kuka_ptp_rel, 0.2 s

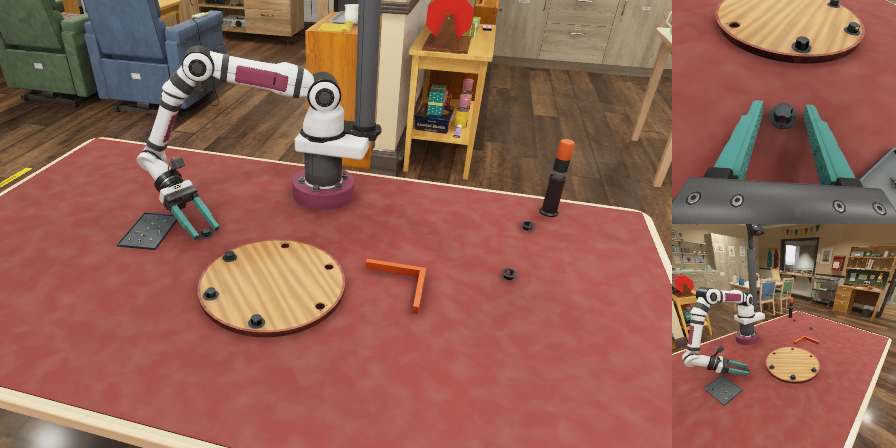R joints 68 70 85 17 95 -9, 274 -220 14, 44 77 -47, 87 -49 1, 46. Camera 1225 368 724, -81 -22 -54, -27 96 1

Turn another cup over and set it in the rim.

PTP_REL {A1 -1.60, A2 -3.23, A3 2.02, A4 -0.37, A5 -4.14, A6 0.88}
